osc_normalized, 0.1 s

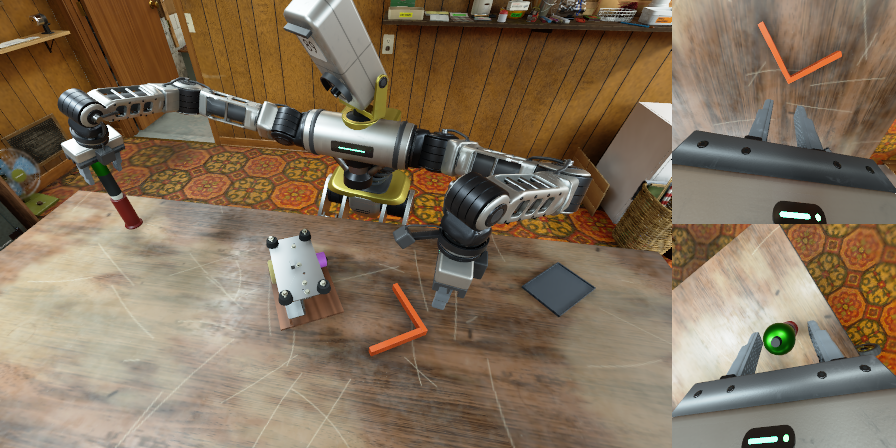R 388 -591 184, -7 -42 -90, -98 17 0, 64. L 460 280 170, 0 0 -100, -100 0 0, 30. Base. Camera 822 219 635, -69 -26 -68, -34 94 -1

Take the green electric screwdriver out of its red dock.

[-0.007, -0.004, -0.011, 0.000, 0.000, 0.000, -0.17, 0.000, 0.000, 0.000, 0.000, 0.000, 0.000, 0.45, 0.000, 0.000, 0.000]
